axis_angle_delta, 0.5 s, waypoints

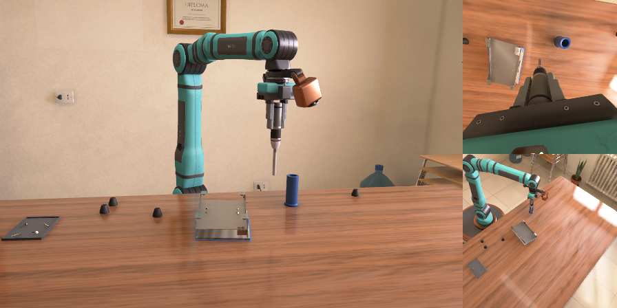R 610 -31 274, 0 0 -100, 12 99 0, 30. Base. Camera 1427 -802 418, -78 58 -21, 59 80 2

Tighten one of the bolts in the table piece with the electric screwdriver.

position: 2.6 -14.3 -2.9; rotation: -0.93 -0.34 0.13 0.5; gripper: 0.0
base: 0.0 0.0 0.0
